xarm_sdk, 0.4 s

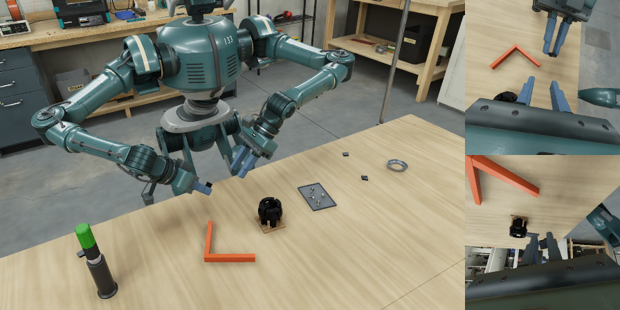R 429 -185 127, 0 69 -72, -95 -22 -21, 18. L 440 -81 161, -1 -64 -77, -100 0 1, 32. Base. Camera 1119 -418 721, -75 35 -56, 46 89 -5
right.set_servo_cartesian([429.3, -185.1, 126.7, -164.1, 41.6, -66.4])
right.set_gripper_position(137)
left.set_servo_cartesian([439.8, -81.3, 161.2, 179.6, -39.9, -89.9])
left.set_gripper_position(249)
base.move(0.0, 0.0, 0.0)

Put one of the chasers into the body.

right.set_servo_cartesian([439.4, -118.9, 135.8, -179.5, 49.8, -89.2])
right.set_gripper_position(73)
left.set_servo_cartesian([439.7, -81.2, 161.2, 179.6, -39.9, -89.9])
